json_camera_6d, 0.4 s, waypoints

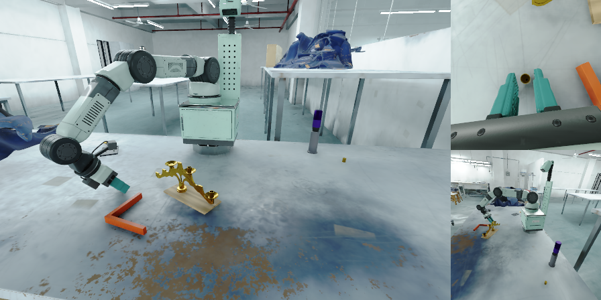R -350 124 731, 35 57 75, 82 20 -53, 26. Camera 401, 0 -93 -36
{"arm": {"position": [-0.350, 0.124, 0.731], "rotation": [0.452, -0.800, 0.395, 0.822, 0.201, -0.533], "gripper": 0.026}}

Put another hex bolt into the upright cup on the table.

{"arm": {"position": [-0.354, 0.111, 0.726], "rotation": [0.449, -0.796, 0.405, 0.827, 0.199, -0.526], "gripper": 0.026}}
